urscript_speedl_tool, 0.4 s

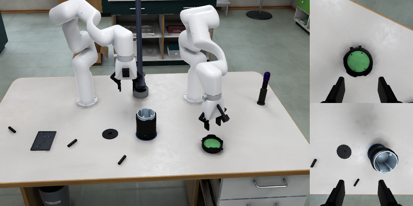R -134 827 1382, 0 100 0, 100 0 6, 58. L 278 951 1249, 9 100 -2, -88 7 -47, 58. Camera 1119, 0 56 83, 100 0 0

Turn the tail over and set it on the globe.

speedl(in_tool([-0.005, 0.013, 0.012, 0.00, 0.00, 0.00]), a=5) # right
rq_move(89) # right
speedl(in_tool([0.073, -0.048, 0.090, -0.08, -0.10, -0.27]), a=5) # left
rq_move(89) # left
